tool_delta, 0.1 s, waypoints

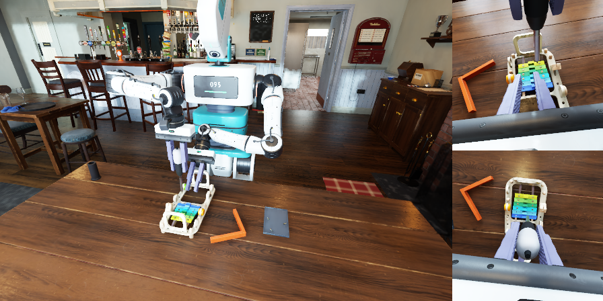R -170 411 683, 1 100 0, -96 1 26, 34. L -135 529 716, -18 66 -73, -97 -1 23, 25. Base. Camera 644, 0 45 89, 100 -1 0

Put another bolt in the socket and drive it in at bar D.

R498519537499499499490 L467514520501487499500 B500500500
